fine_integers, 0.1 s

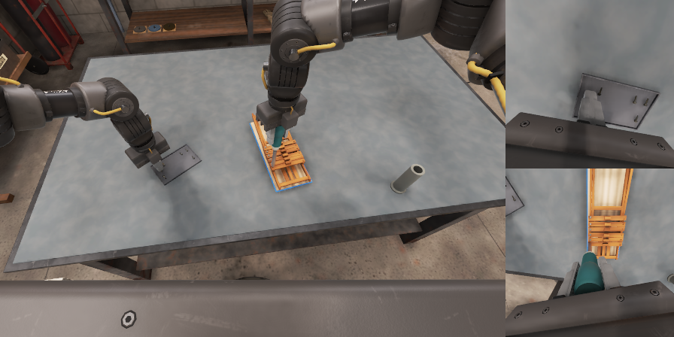R 527 -67 196, 2 1 -100, 50 -87 0, 35. L 541 311 22, 0 0 -100, 68 -74 0, 0. Base. Head 0 58. Camera 119 0 686, 53 0 -85, 0 -100 0
52696,-6684,19601,-30306,-8133,-266,3452,54148,31137,2182,29242,11401,66,0,0,0,0,-17,10125

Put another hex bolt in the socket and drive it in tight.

52571,-6783,19708,-30305,-8132,-263,0,54066,30993,2161,29242,11395,15,0,-1,4,-1,-21,10125
